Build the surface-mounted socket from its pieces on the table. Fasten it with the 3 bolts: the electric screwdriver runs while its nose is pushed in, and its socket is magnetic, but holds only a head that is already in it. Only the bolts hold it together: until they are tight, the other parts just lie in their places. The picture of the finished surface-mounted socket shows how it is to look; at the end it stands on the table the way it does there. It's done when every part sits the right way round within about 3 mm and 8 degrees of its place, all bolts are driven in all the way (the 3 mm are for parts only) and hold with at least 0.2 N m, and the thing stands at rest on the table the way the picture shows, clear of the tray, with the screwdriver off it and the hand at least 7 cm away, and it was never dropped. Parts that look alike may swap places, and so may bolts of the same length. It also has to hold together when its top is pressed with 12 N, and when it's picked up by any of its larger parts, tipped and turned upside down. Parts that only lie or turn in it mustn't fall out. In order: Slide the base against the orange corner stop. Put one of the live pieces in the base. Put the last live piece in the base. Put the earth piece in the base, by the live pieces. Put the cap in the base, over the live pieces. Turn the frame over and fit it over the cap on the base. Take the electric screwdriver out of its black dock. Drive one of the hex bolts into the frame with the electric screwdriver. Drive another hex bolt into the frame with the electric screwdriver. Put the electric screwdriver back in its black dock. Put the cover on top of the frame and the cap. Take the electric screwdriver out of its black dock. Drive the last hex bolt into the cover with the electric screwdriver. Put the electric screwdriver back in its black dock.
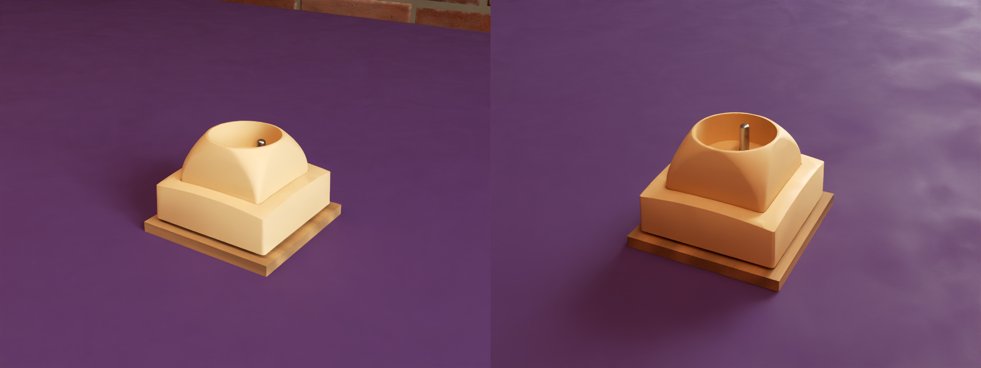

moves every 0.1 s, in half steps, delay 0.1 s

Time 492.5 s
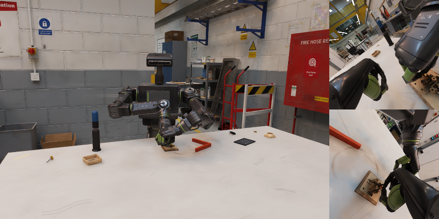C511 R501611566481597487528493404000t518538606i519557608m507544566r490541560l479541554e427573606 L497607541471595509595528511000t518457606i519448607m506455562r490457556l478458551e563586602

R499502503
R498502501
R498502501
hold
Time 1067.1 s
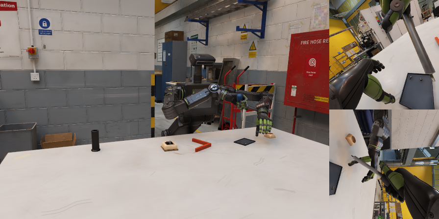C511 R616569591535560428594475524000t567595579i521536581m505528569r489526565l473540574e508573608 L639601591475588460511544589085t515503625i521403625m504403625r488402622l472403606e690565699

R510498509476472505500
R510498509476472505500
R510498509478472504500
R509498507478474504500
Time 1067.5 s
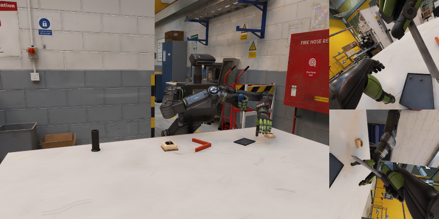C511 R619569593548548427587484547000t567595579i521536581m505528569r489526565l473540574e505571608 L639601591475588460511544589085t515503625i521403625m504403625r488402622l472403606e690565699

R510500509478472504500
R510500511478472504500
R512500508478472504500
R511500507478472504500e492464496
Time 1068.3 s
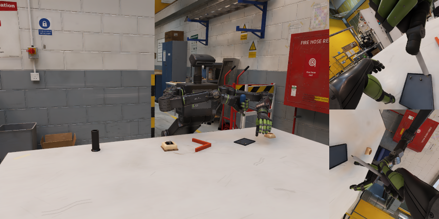C511 R626569596573529439561511578000t567595579i521536581m505528569r489526565l473540574e503561607 L639601591475588460511544589085t515503625i521403625m504403625r488402622l472403606e690565699

R505496507490486502500
R502496506494492502500
hold
hold
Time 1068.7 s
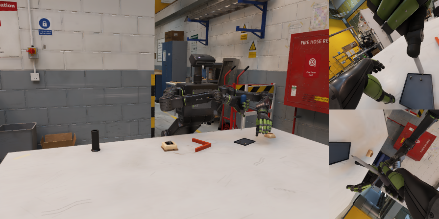C511 R627569597577526442556515582000t567595579i521536581m505528569r489526565l473540574e504562607 L639601591475588460511544589085t515503625i521403625m504403625r488402622l472403606e690565699

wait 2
R496498501 B500499500
B500493500
L496498501 B500484500
B500475500
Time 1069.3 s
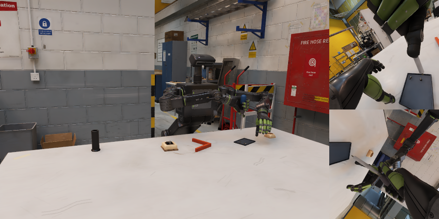C511 R626569596577527442556516582000t567595579i521536581m505528569r489526565l473540574e501562606 L638601591475588460511544589085t515503625i521403625m504403625r488402622l472403606e687565698

B499466500
B499458500
B500451500
B500445500
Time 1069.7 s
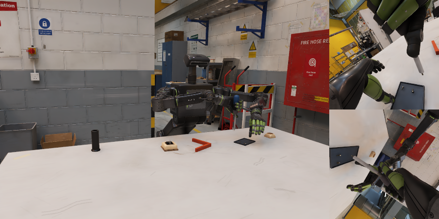C511 R610569591577526442556515581000t567595579i521536581m505528569r489526565l473540574e484562601 L623601585475588460511544589085t515503625i521403625m504403625r488402622l472403606e671566692

B499440500
B499436500
B499432500
B499430500
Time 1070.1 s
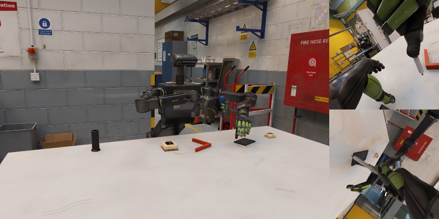C511 R586569582577526442556515581000t567595579i521536581m505528569r489526565l473540574e458562591 L598601577475588460511544589085t515503625i521403625m504403625r488402622l472403606e645565683

B499430500
B499432500
Rr500502494 B500434501
B500437501
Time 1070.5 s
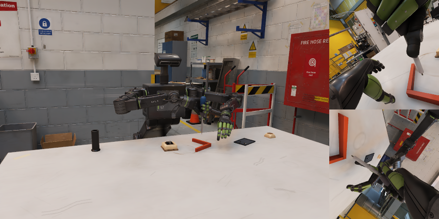C511 R557569572577526442556515582000t567595579i521536581m505528569r489526565l473540574e431562581 L569601566475588460511544589085t515503625i521403625m504403625r488402622l472403606e617565673

B499441500
B499446500
B499453500
B500461500
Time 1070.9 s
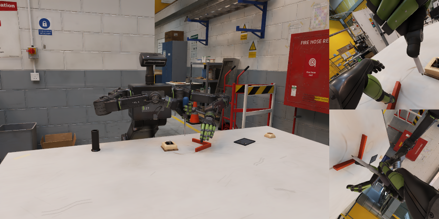C511 R534569563577526442556515582000t567595579i521536581m505528569r489526564l473540574e408562573 L546601558476588460511544589085t515503625i521403625m504403625r488402622l472403606e595565666

B500469500
B500477500
B500487500
hold
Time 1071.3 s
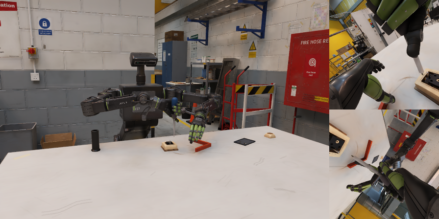C511 R522569559577526442556515582000t567595579i521536581m505528569r489526564l473540574e399562570 L534601554476588460511544589085t515503625i521403625m504403625r488402622l472403606e585565662

hold
hold
hold
hold
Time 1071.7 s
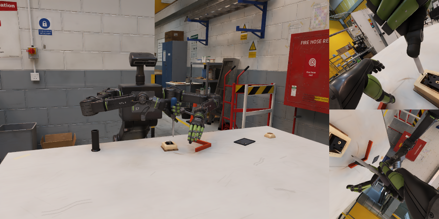C511 R523569559577527442556515582000t567595579i521536581m505528569r489526564l473540574e399562570 L535601554475588460511544589085t515503625i521403625m504403625r488402622l472403606e585565662

hold
hold
hold
hold
hold
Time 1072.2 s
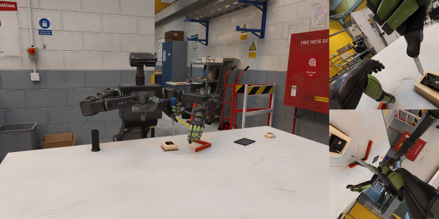C511 R522569559577526442556515582000t567595579i521536581m505528569r489526564l473540574e399562570 L534601554475588460511544589085t515503625i521403625m504403625r488402622l472403606e585565662

hold
hold
hold
hold
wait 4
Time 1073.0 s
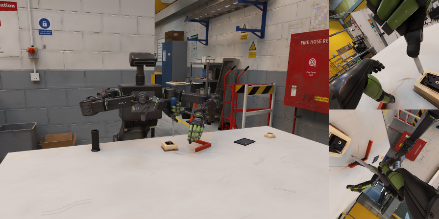C511 R522569559577526442556515582000t567595579i521536581m505528569r489526564l473540574e399562570 L534601554475588460511544589085t515503625i521403625m504403625r488402622l472403606e585565662

hold
hold
hold
hold
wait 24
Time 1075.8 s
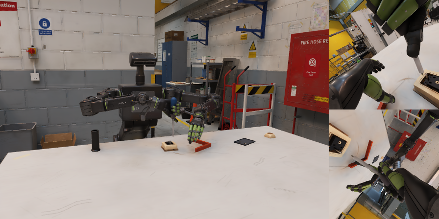C511 R522569559577526442556515582000t567595579i521536581m505528569r489526564l473540574e399562570 L534601554475588460511544589085t515503625i521403625m504403625r488402622l472403606e585565662

hold
hold
hold
hold
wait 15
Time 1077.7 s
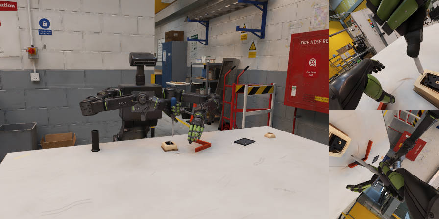C511 R522569559577526442556515582000t567595579i521536581m505528569r489526564l473540574e399562570 L534601554475588460511544589085t515503625i521403625m504403625r488402622l472403606e585565662

hold
hold
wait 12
R496500500 L496504500
R489508493 L492522495
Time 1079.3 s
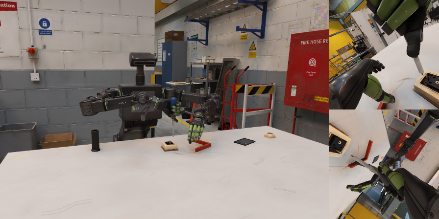C511 R522569559577526442556515582000t567595579i521536581m505528569r489526564l473540574e398562570 L534602554476588460511544589085t515503625i521403625m504403625r488402622l472403606e585566662

R486512490502500499500 L488532492
R490508495 L492520495
R496500500
hold
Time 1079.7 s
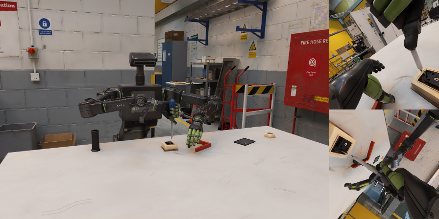C511 R520572557577526443556515582000t567595579i521536581m505528569r489526564l473540574e397564570 L533607552475588460511544589085t515503625i521403625m504403625r488402622l472403606e584569660

hold
hold
hold
hold
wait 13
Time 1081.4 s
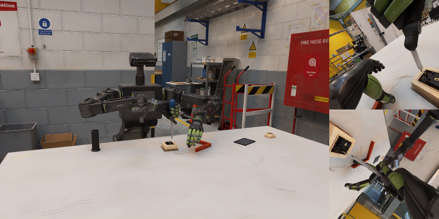C511 R521572557577526442556515582000t567595579i521536581m505528569r489526564l473540574e397564570 L533606552475588460511544589085t515503625i521403625m504403625r488402622l472403606e584569660

hold
hold
hold
hold
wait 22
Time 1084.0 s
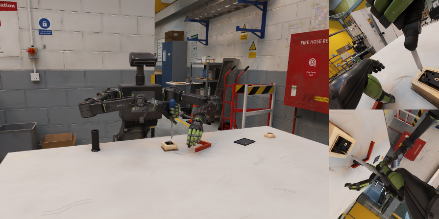C511 R521572557577526442556515582000t567595579i521536581m505528569r489526564l473540574e397564570 L533606552475588460511544589085t515503625i521403625m504403625r488402622l472403606e584569660

hold
hold
hold
hold
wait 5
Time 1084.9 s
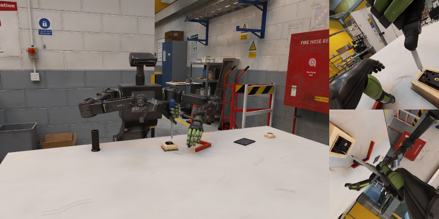C511 R521572557577526442556515582000t567595579i521536581m505528569r489526564l473540574e397564570 L533606552475588460511544589085t515503625i521403625m504403625r488402622l472403606e584569660

hold
hold
hold
hold
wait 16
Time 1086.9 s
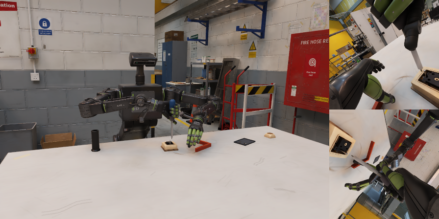C511 R521572557577526442556515582000t567595579i521536581m505528569r489526564l473540574e397564570 L533606552475588460511544589085t515503625i521403625m504403625r488402622l472403606e584569660

hold
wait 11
R499500503
R498504501
R498510501
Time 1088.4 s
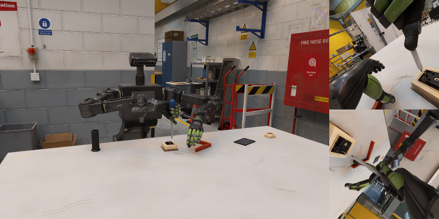C511 R521572558577526442556515582000t567595579i521536581m505528569r489526564l473540574e397564570 L533606552475588460511544589085t515503625i521403625m504403625r488402622l472403606e584569660

R500518500499500503500
R500522500
R498520501
R496514501
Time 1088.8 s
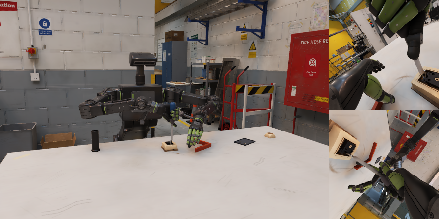C511 R521577557577527442556516582000t567595579i521536581m505528569r489526564l473540574e397567570 L533606552475588460511544589085t515503625i521403625m504403625r488402622l472403606e584569660

R497508503
hold
hold
hold
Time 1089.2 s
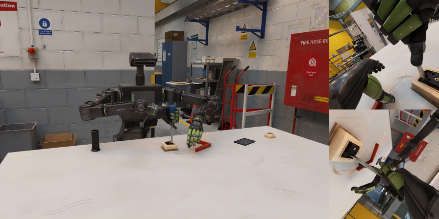C511 R521579557577527442556516582000t567595579i521536581m505528569r489526564l473540574e397568570 L533606552475588460511544589085t515503625i521403625m504403625r488402622l472403606e584569660

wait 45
R497498503502500499500
R498500501
R499500498
R500498500
